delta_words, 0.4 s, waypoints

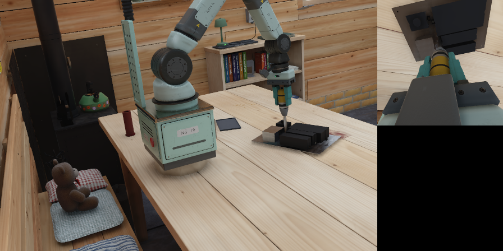R 316 460 1485, 5 100 -5, 74 -7 -67, 35. Camera 622, -4 33 94, 99 11 0

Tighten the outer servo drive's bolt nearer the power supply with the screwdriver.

R left 2 up 17 away 1 tipaway 0 close 35
